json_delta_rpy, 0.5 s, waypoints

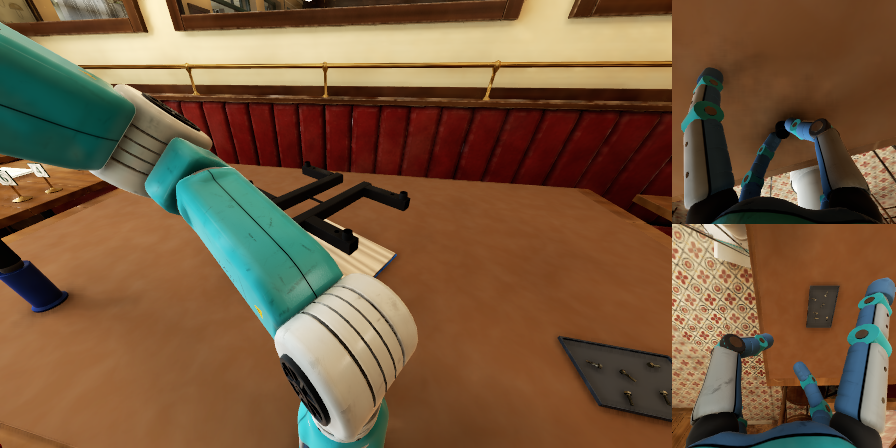R 351 -295 1071, 0 1 -100, 87 -49 -1, 36, tips 0 -25 123, 95 0 110, 0 25 123, -93 0 112. L 225 71 774, 0 0 -100, 64 -77 0, 11, tips 0 11 123, 81 0 119, 0 -14 123, -81 0 119. Base. Head 28 34. Camera 154 41 1132, 73 39 -56, 47 -88 0

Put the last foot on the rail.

{"right": {"position": {"x": 0.0, "y": -0.1, "z": 0.0}, "grip": 0.28, "thumb": {"thumb_x": 0.0, "thumb_y": 0.2, "thumb_z": 0.0}, "index": {"index_x": 0.9, "index_y": 0.0, "index_z": -0.7}, "middle": {"middle_x": 0.0, "middle_y": 0.1, "middle_z": 0.0}, "ring": {"ring_x": -3.3, "ring_y": 0.0, "ring_z": -3.3}}, "left": {"position": {"x": 60.0, "y": 73.8, "z": 152.3}, "rotation": {"roll": 0.1, "pitch": 0.0, "yaw": -0.1}, "grip": 0.00, "thumb": {"thumb_x": 0.0, "thumb_y": -6.4, "thumb_z": -3.0}, "index": {"index_x": 0.1, "index_y": 0.0, "index_z": -0.3}, "middle": {"middle_x": 0.0, "middle_y": 8.5, "middle_z": -3.9}, "ring": {"ring_x": -0.1, "ring_y": 0.0, "ring_z": 0.0}}}
